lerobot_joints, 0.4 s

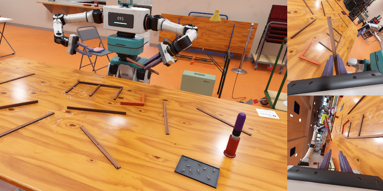R joints 68 70 -88 109 -18 48 -15, 396 -100 186, 0 97 -24, 10 -24 -97, 31. L joints 83 66 -84 67 -42 89 -36, 493 333 193, 0 -77 -64, -58 -51 63, 15. Torso joints 317. Base. Camera 1592 690 570, -85 -28 -44, -34 94 7
{"right_j1.pos": 67.7, "right_j2.pos": 69.7, "right_j3.pos": -88.3, "right_j4.pos": 108.8, "right_j5.pos": -18.3, "right_j6.pos": 47.7, "right_j7.pos": -14.7, "right_grip.pos": 24, "left_j1.pos": 83.2, "left_j2.pos": 66.0, "left_j3.pos": -84.1, "left_j4.pos": 66.8, "left_j5.pos": -41.8, "left_j6.pos": 88.8, "left_j7.pos": -36.4, "left_grip.pos": 12, "t1.pos": 316.7, "forward.pos": 0.0, "left.pos": 0.0, "turn_left.pos": 0.0}

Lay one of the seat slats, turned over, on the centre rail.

{"right_j1.pos": 57.9, "right_j2.pos": 63.1, "right_j3.pos": -84.6, "right_j4.pos": 105.0, "right_j5.pos": -5.2, "right_j6.pos": 47.6, "right_j7.pos": -24.3, "right_grip.pos": 21, "left_j1.pos": 76.1, "left_j2.pos": 66.7, "left_j3.pos": -82.0, "left_j4.pos": 80.1, "left_j5.pos": -30.7, "left_j6.pos": 75.9, "left_j7.pos": -23.8, "left_grip.pos": 0, "t1.pos": 316.6, "forward.pos": 0.0, "left.pos": 0.0, "turn_left.pos": 0.0}
